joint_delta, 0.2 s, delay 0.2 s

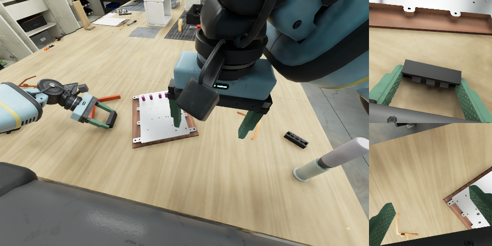R joints 125 9 -64 109 -77 114 -76, 366 3 284, 1 0 -100, 0 100 0, 110. L joints 83 70 -66 76 -53 68 -89, 518 424 18, 15 -68 -72, -98 -22 0, 76. Torso joints 355. Base. Head 12 52. Camera 205 16 489, 60 13 -79, 21 -98 0

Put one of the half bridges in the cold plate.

L517512509521494515528491 E499500
